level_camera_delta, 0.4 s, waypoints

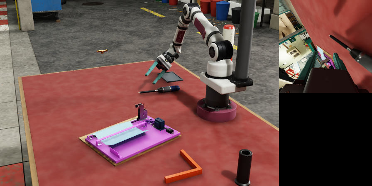R 49 612 1662, -56 42 -72, 66 74 -8, 45. Camera 1456, -1 38 92, 100 2 0

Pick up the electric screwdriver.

R523504504469543477504
